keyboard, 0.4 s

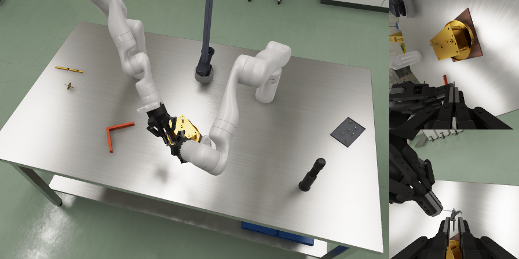R -117 1060 668, 36 72 -60, -92 39 -8, 14. L -77 1041 627, -36 71 60, 7 67 -74, 0. Camera 1235, -1 83 56, 100 1 0

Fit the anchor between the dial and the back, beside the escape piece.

R> a3 r6 w5
